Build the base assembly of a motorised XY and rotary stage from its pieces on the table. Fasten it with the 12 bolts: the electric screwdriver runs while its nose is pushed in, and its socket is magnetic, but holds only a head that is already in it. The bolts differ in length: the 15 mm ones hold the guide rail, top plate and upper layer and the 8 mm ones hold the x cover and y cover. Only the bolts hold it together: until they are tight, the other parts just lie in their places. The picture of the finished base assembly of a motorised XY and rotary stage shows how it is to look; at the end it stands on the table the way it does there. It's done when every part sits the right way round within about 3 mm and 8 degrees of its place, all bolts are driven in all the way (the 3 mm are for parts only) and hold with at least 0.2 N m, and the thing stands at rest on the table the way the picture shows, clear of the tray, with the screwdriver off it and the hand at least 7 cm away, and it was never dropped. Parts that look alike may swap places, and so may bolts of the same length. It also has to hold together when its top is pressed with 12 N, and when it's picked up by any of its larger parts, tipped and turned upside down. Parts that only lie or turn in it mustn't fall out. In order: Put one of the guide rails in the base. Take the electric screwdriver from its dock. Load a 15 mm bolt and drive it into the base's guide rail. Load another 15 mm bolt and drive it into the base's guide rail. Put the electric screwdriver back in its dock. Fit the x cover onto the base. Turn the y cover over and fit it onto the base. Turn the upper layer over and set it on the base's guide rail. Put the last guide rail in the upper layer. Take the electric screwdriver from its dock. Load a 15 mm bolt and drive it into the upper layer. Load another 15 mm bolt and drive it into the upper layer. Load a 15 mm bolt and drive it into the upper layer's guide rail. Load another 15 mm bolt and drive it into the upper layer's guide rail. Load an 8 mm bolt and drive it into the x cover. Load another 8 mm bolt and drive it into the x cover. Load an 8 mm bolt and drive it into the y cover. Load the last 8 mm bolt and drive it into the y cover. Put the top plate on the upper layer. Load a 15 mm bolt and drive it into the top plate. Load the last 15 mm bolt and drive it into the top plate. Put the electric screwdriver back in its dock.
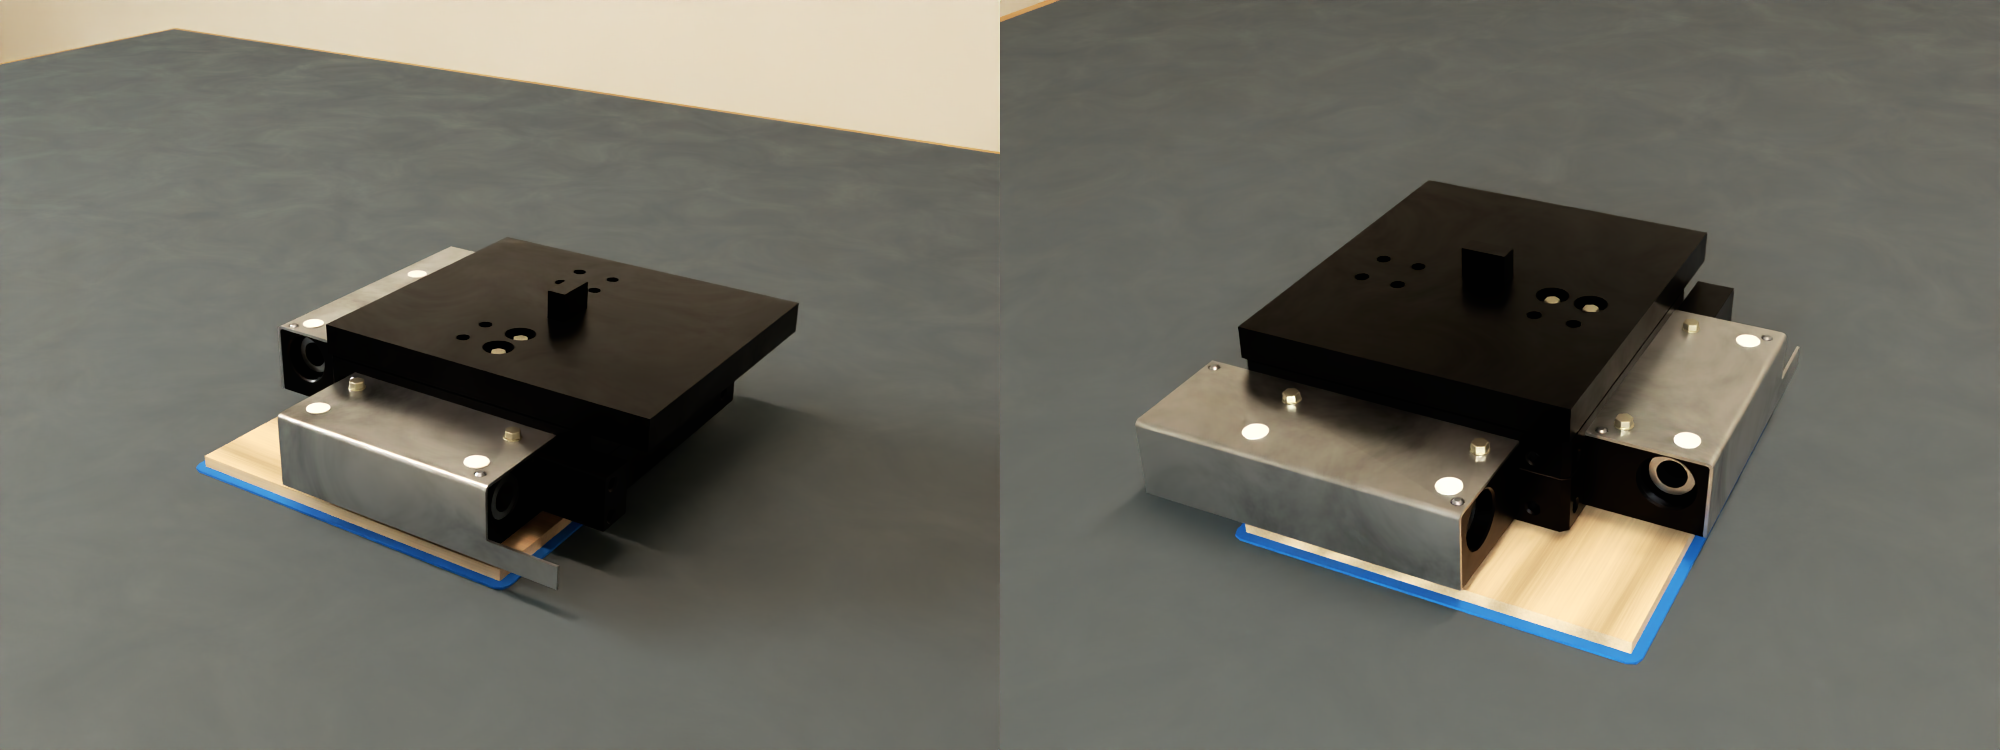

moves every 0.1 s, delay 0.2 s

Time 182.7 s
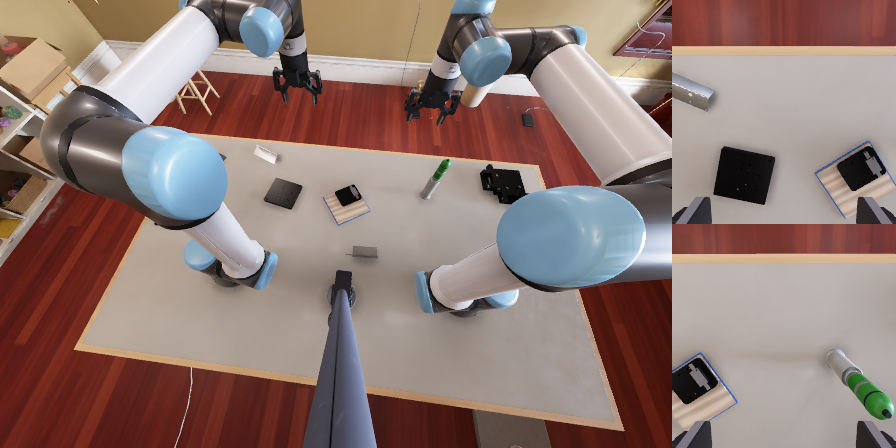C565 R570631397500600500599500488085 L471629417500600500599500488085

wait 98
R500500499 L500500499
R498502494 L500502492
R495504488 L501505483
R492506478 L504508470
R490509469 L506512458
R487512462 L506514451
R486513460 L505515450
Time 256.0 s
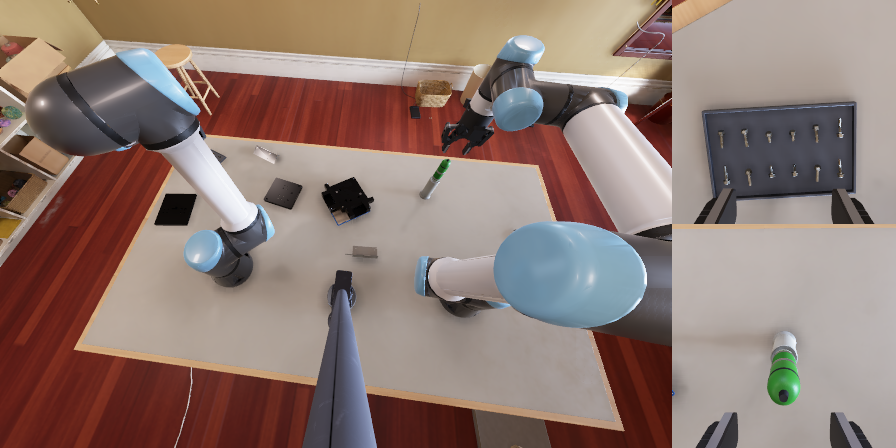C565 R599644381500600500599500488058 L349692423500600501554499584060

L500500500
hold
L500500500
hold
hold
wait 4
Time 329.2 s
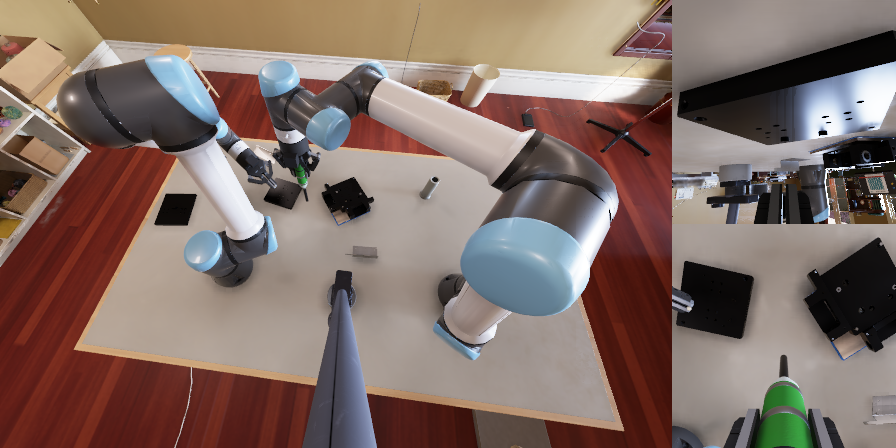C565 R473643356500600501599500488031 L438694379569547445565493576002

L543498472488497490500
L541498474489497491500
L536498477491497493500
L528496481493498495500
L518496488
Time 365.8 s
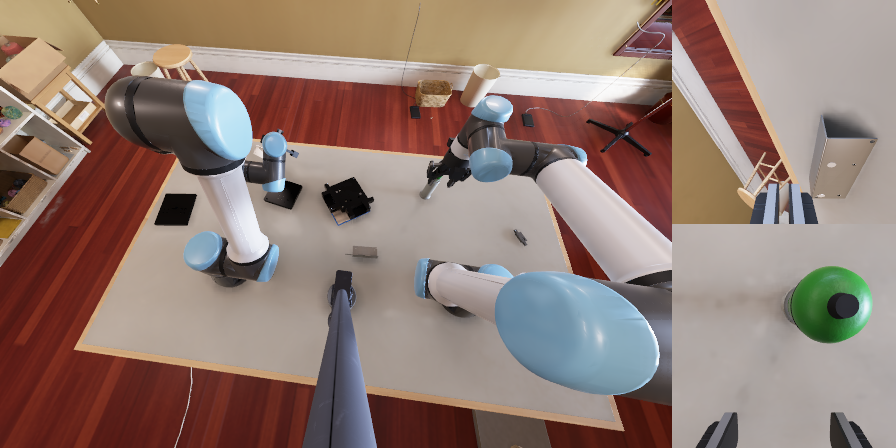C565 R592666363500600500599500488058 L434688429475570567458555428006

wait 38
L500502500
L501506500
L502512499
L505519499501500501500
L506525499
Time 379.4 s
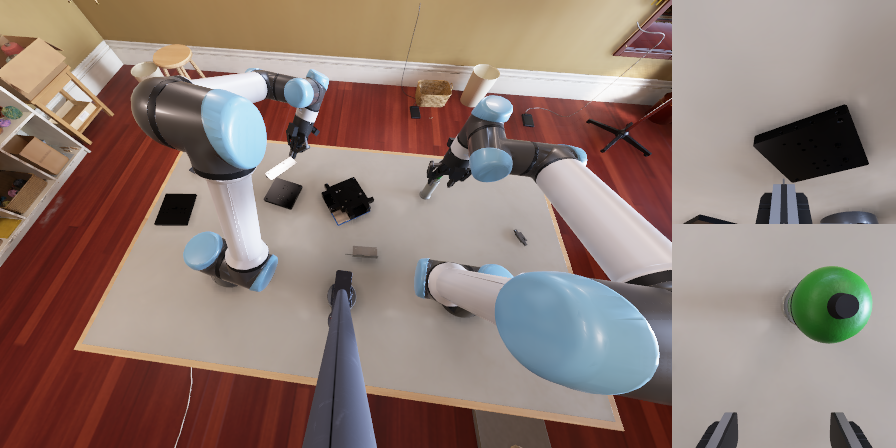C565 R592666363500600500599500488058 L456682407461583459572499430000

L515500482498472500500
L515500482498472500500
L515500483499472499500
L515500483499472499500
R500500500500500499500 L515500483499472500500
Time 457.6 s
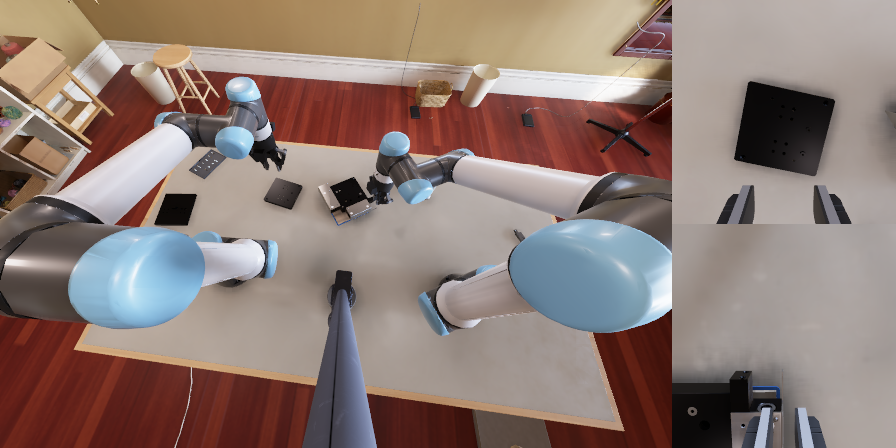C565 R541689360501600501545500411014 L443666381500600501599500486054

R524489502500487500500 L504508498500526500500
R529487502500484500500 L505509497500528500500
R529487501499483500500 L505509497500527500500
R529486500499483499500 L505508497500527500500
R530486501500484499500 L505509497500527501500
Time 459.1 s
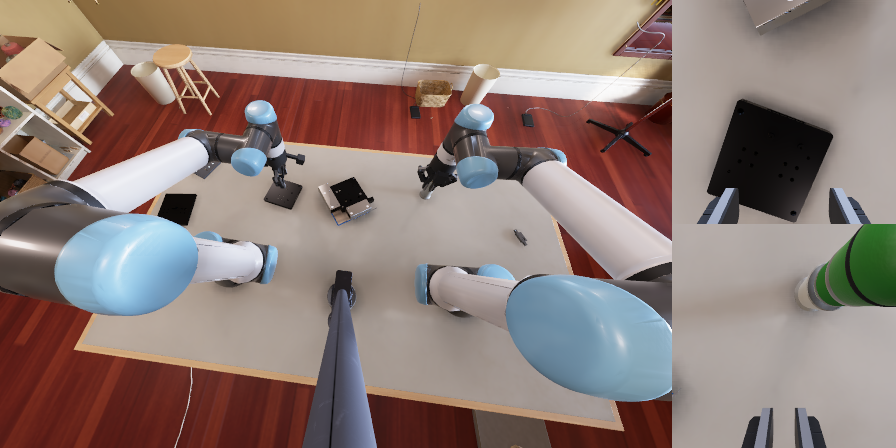C565 R585669362499600500597501474014 L451679376500600500497500400057

R510496501500495499500 L502504499500513500500
R504499500499498499500 L501502499500506499500
R501499500
R500499500500500500500
R500500500
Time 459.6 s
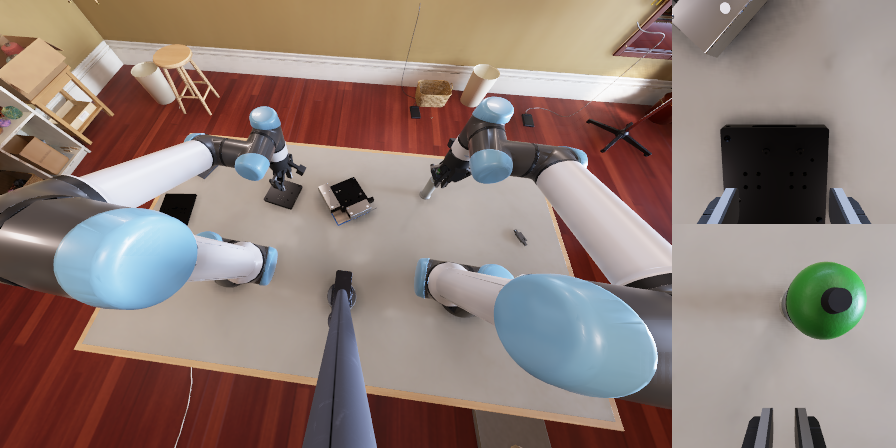C565 R592666362500600500599500488014 L452683375500600500466500406057

hold
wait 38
L500501500
L500505500
L500511500
L500520500
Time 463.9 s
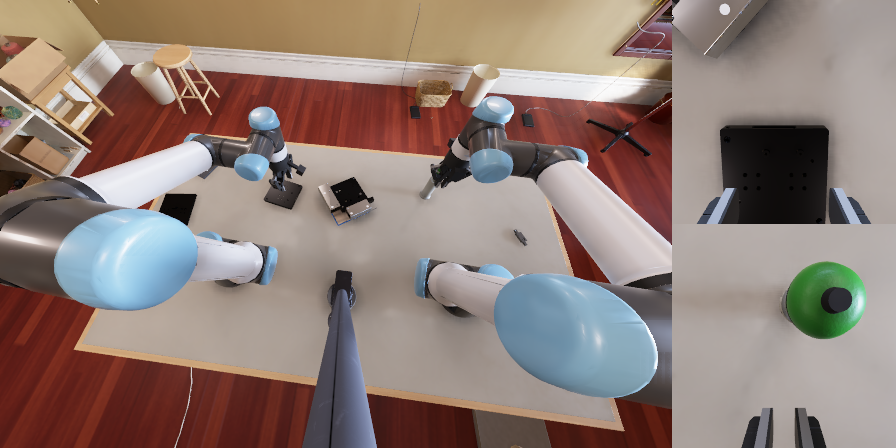C565 R592666362500600500599500488014 L452683375500600500466500406057

L500527500501500501500
L500530500
L500529500
L501525500
L501520500
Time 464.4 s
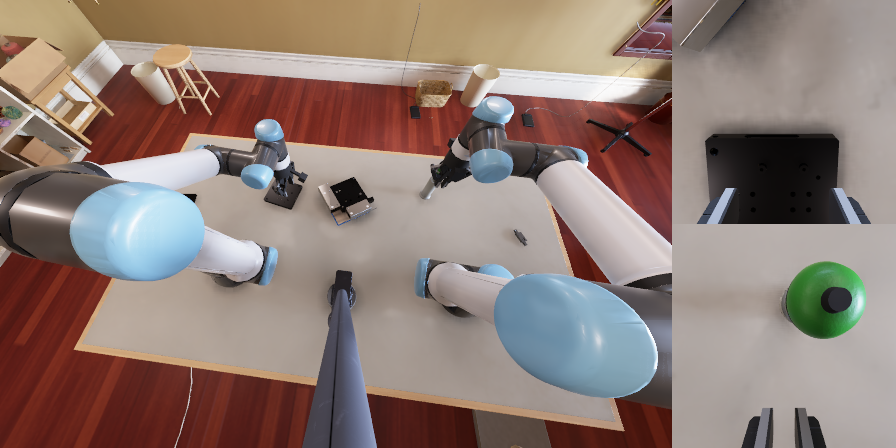C565 R592666362500600500599500488014 L452694375499600500466500406057

L500516499
L500513499
L500509500
L500506500
L500503500
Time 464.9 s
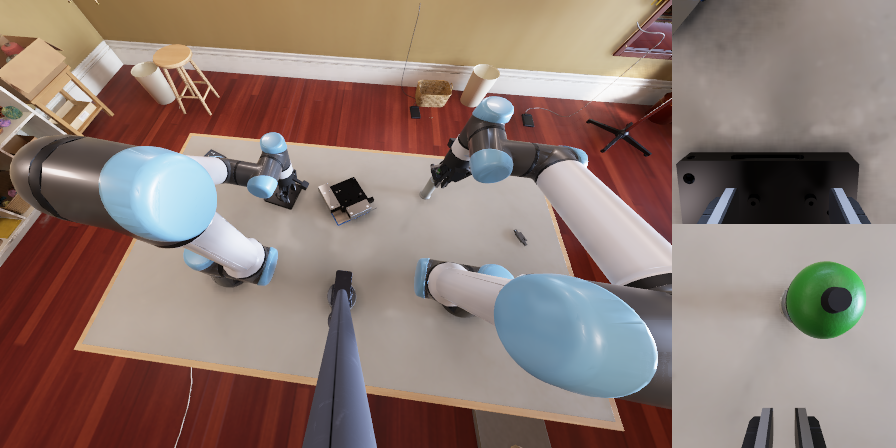C565 R592666362500600500599500488014 L452705375499600500466500406057

hold
hold
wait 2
L500500500500500500460
L500500500500500500460
L500500500500500500460
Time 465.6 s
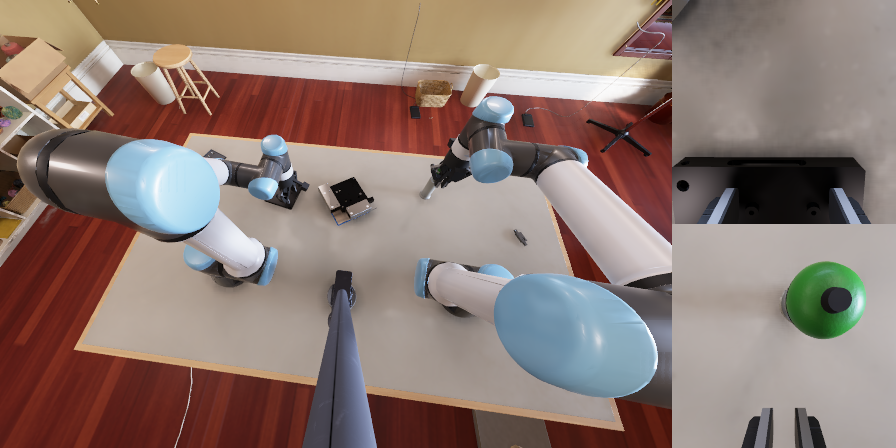C565 R592666362500600500599500488014 L452706375500600501466501406057

L500500500500500500490
L500500500500500500490
L500500500500500500490
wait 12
L500498500
L501494500
L501487500
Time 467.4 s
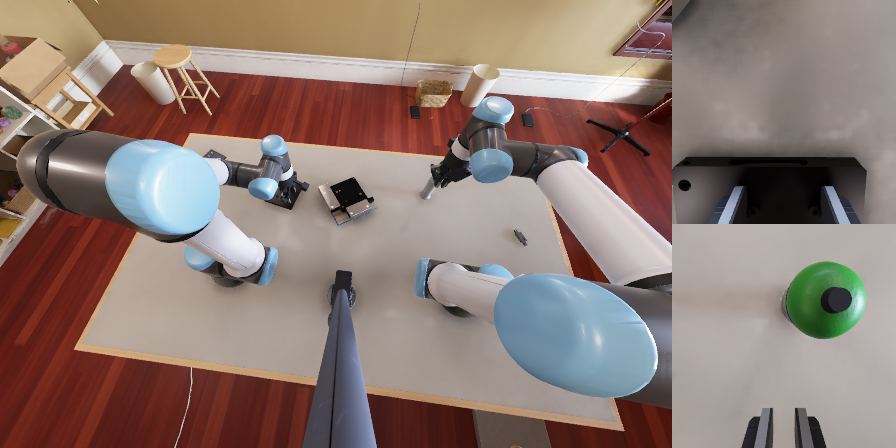C565 R592666362500600500599500488014 L452706375500600501466501406047

L500479500
L499468500
L499461500
L500458501
L501462502
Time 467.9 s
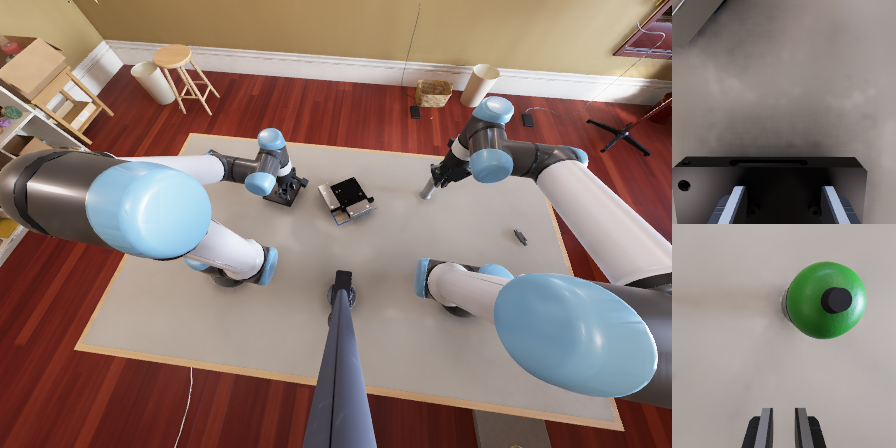C565 R592666362500600500599500488014 L452698375500600501466501406047

L501472502
L500482501
hold
L500497501
hold
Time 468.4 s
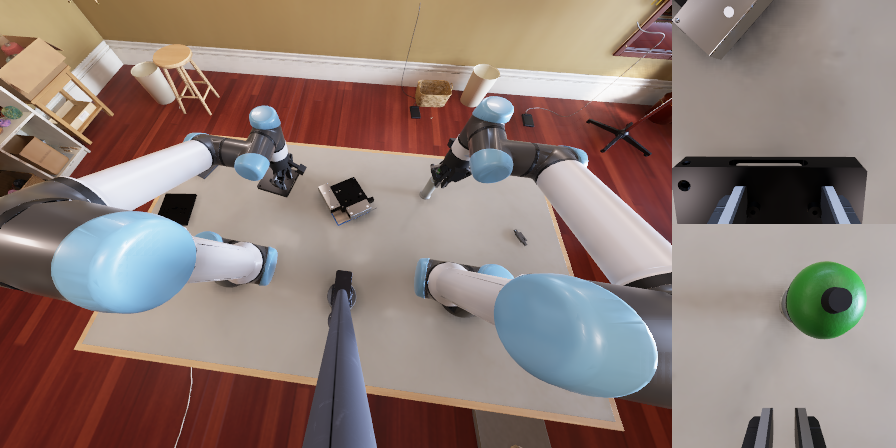C565 R592666362500600500599500488014 L452681375500600501466501406047

hold
hold
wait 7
R500500500500500500514
R498499501502499500500 L503498501498498500500
R496498501504498500500 L507496502495497500500
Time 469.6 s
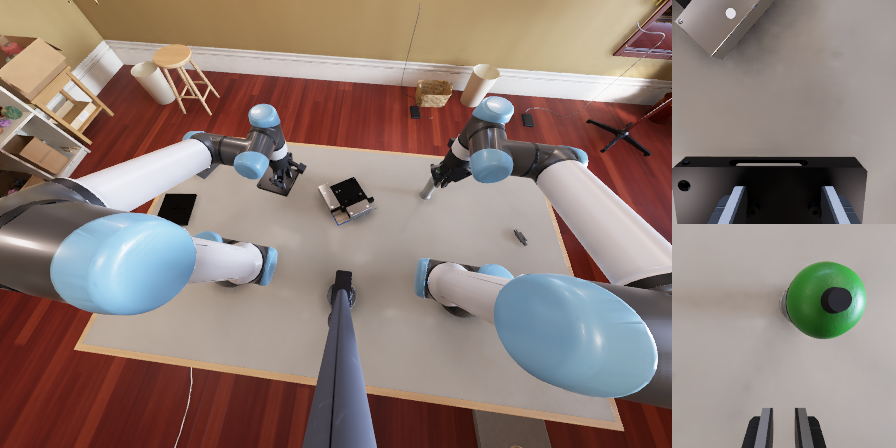C565 R592666362500600500599500488015 L452680376500600501466501406047

R492496502507496500500 L513494505491494499500
R487494503511494500500 L518491506487491497500
R483491505514492500500 L522489507483489497500
R480490507516490500500 L523489508482488498500
R479489508518490500500 L524489509481487499500
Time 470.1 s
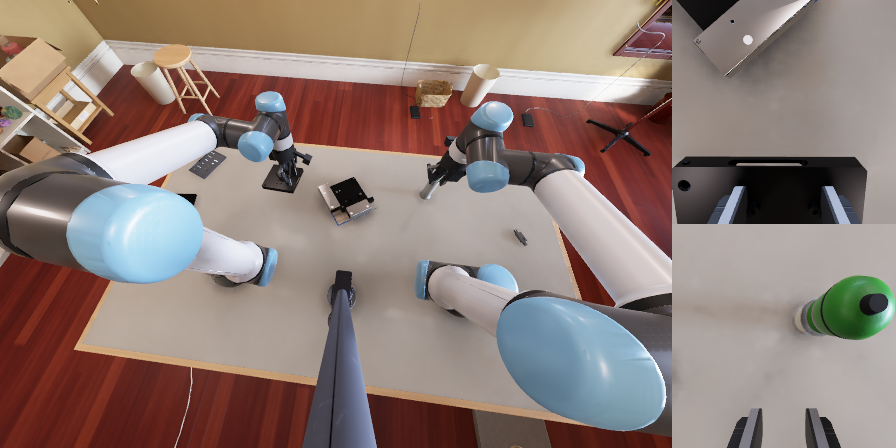C565 R588663364500599513600501495028 L459678378504599485477486404047

R478489507518490500500 L525489509481487500500
R478489506518489500500 L525489509480486501500
R478489506518490500500 L525489508480486501500
R477488507519490500500 L525489508480486502500
R479489507518490500500 L525490508480487504500
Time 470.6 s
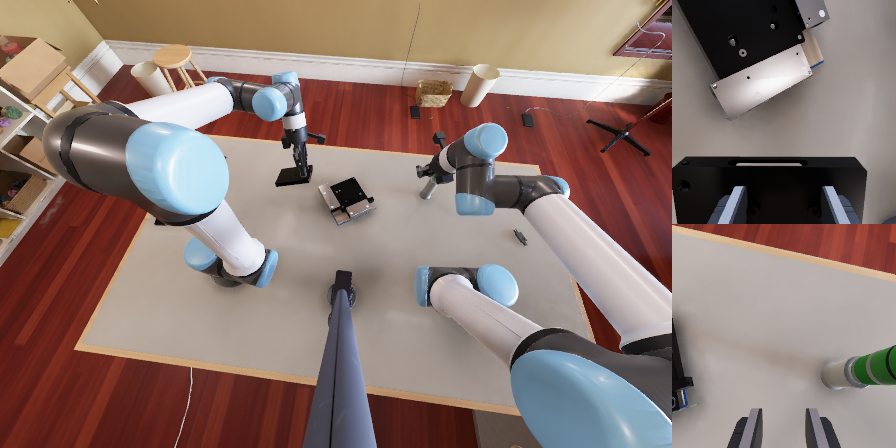C565 R576657367495590544599499515028 L472672382512588454500453412047

R479489507518489500500 L525490509479486505500
R479489506519489499500 L524489509479486505500
R479489506519490499500 L523489508479487506500
R479489507518490500500 L523489508479487507500
R479489507518490500500 L524488509478487509500
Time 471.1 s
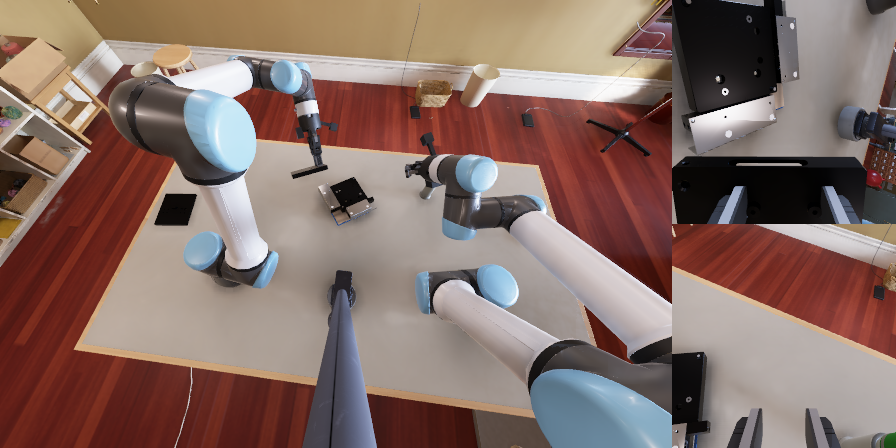C565 R564651371485570569594489532028 L486666387520567429525426437047

R480489507519490499500 L525488509478487509500
R479489506519490499500 L525489509478488510500
R478489506519490500500 L524489509478488511500
R478490506519491500500 L523489509478489512500
R478490507519491499500 L524489510478489512500
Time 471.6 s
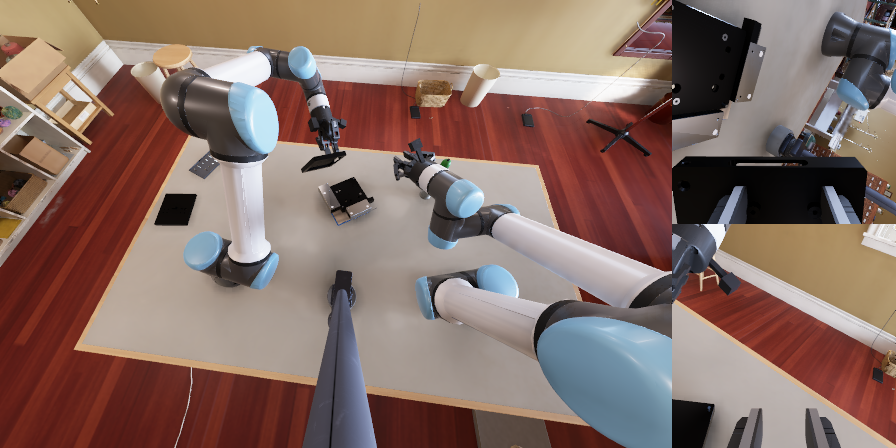C565 R553644374472544585587474542028 L499660391529541414550417477047

R478490507519491499500 L524489510478489513500
R478489507520491500500 L524488509478489514500
R479490506519491500500 L523489509478491513500
R481491506517492500500 L522490509479492513500
R486494505513495500500 L518492508482493511500
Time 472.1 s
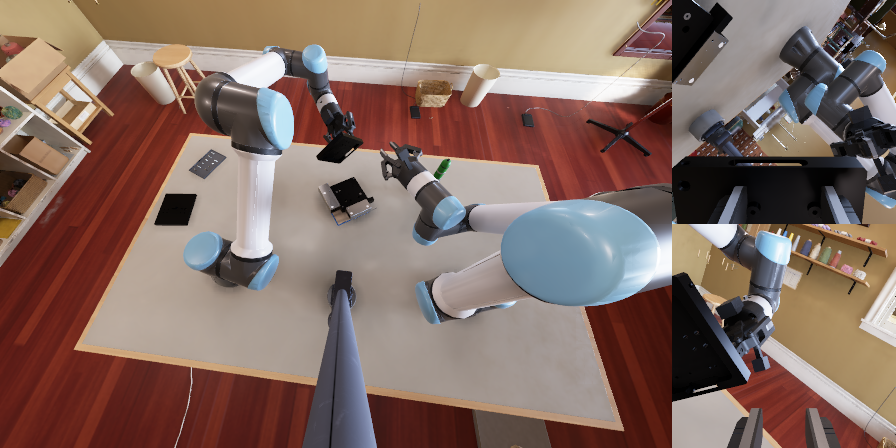C565 R541638377459514590580458543028 L512654396540515410570432520047

R491497503509497500500 L512493505487495508500
R496499502505498500500 L506496503493497504500
hold
hold
L500500500
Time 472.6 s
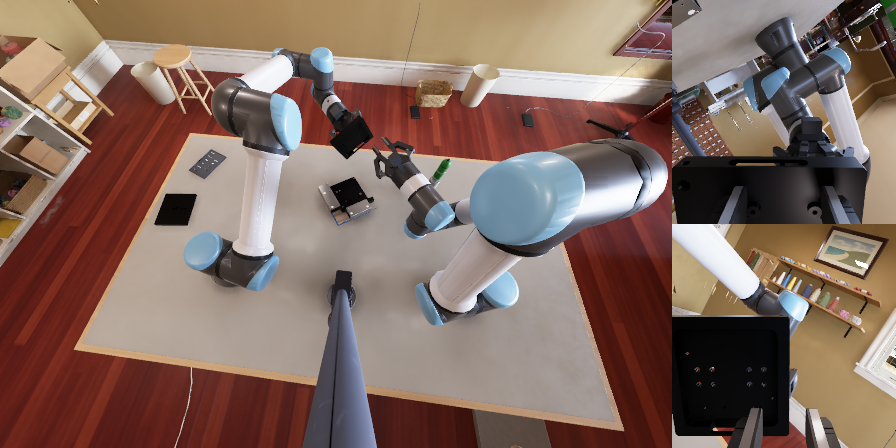C565 R535636378453500588576450541028 L519650399547501412576450541047

L500500500499500500500
hold
hold
hold
hold
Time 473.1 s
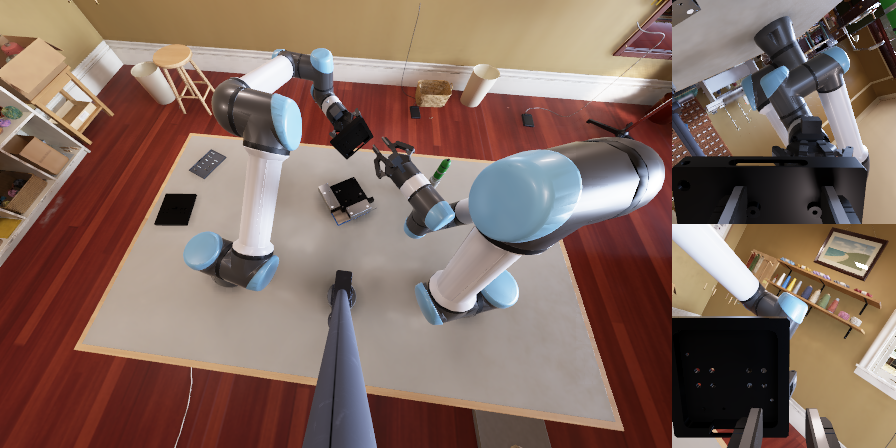C565 R535636378452499588576450541028 L519651399548500412576450541047

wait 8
R498500502500499501500
R496501506501499501500
R492501514
R488501521502498501500
R487501524502498501500
R489501522502499501500
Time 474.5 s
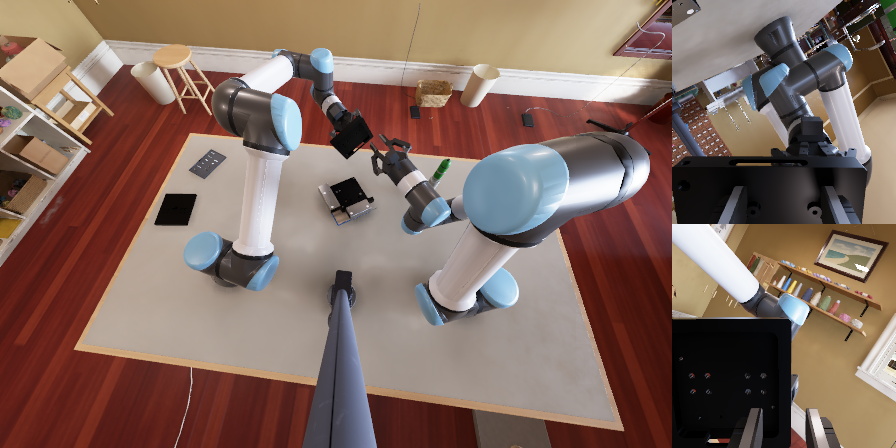C565 R533636382451498587576450541028 L519651399547500412576450541047

R490500518502499501500
R492500515 L500499500
R495499510
R497499507
R498500504
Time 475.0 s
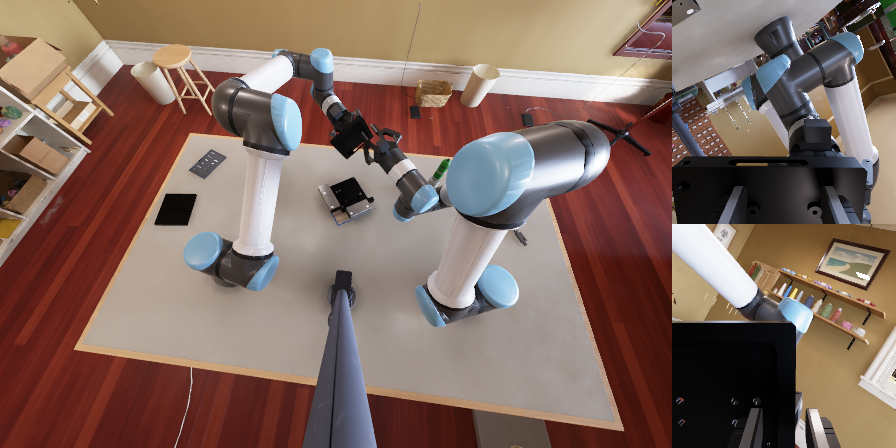C565 R527636393450495586576450541028 L519651399547500412576450541047

hold
hold
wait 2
R500500500500500500472
hold
hold
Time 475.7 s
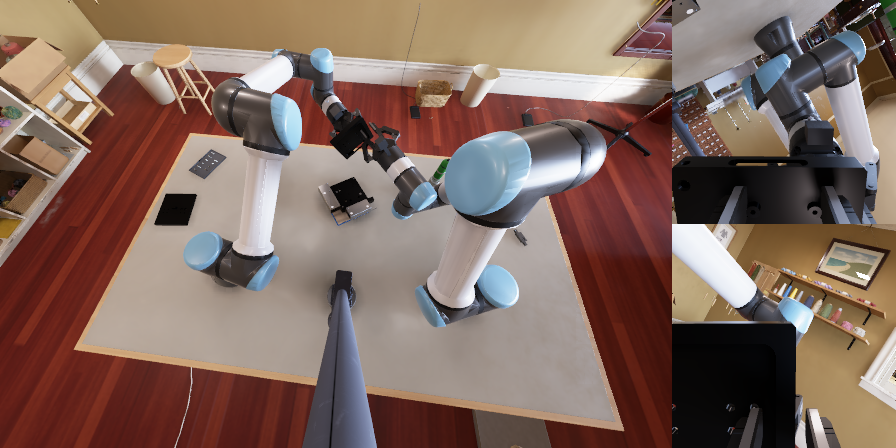C565 R527636394450495586576450541028 L519651399548500412576450541047

hold
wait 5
L501500500500500500515
L500500500500500500510
L500501500
hold
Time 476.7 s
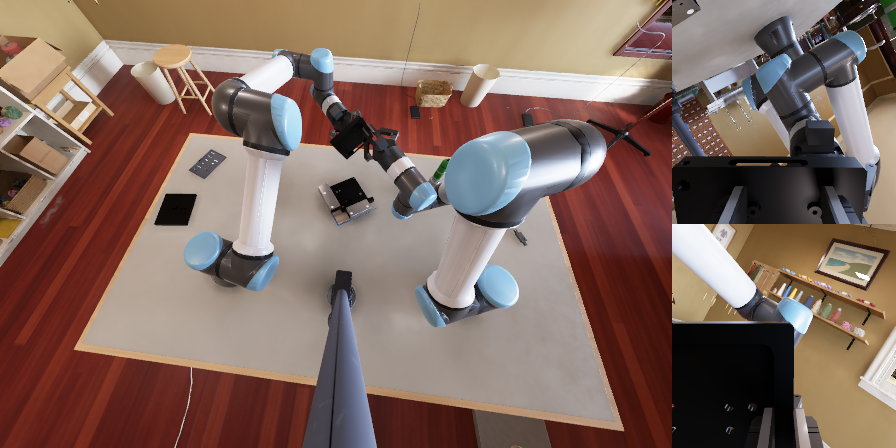C565 R527636394450495586576450541011 L519651399547500412576450541048

hold
L497500504
L494500510
L490499518
L487499524
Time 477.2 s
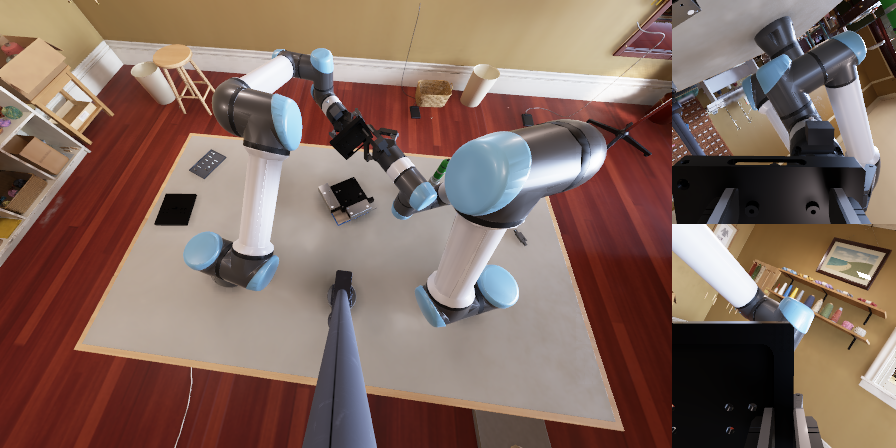C565 R526636394449495586576450541011 L518651400547500412576450541057

L487500523
L492501516
L496501508
hold
hold
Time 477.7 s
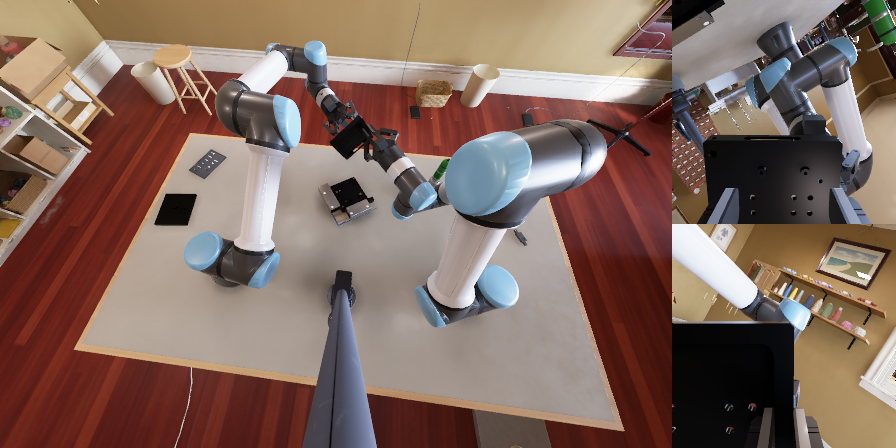C565 R527636394450495586576450541011 L513651411547501412576450541057

hold
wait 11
R500500499498500501500 L499500500
R499503498494500500500 L496501498502501500500
R498507497487501500500 L491503495505502500500
R498511495480502500500 L486504493508503501500
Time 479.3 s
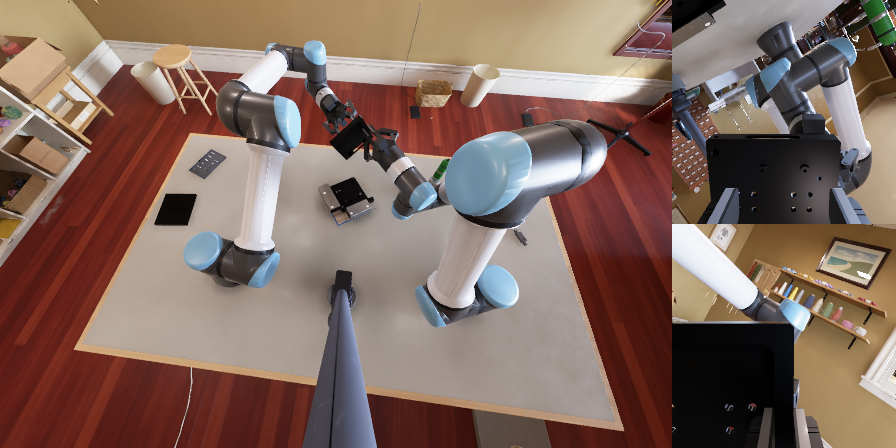C565 R527636394450496586576450542011 L512651411547500412576450541057

R498515493475502500500 L480505491511504502500
R498516491472503499500 L476505489514505502500
R498516490471503498500 L474505488516505503500
R498516489472504497500 L474505488516505504500
R499516489472505496500 L474505488517505504500
